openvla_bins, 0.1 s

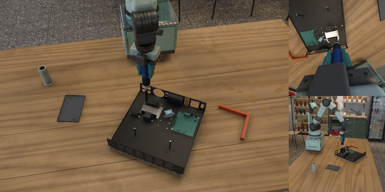R 6 -89 940, 2 63 78, -92 -30 27, 32. Camera 892, -2 -64 -76

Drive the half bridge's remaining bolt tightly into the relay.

128 128 129 128 128 128 2
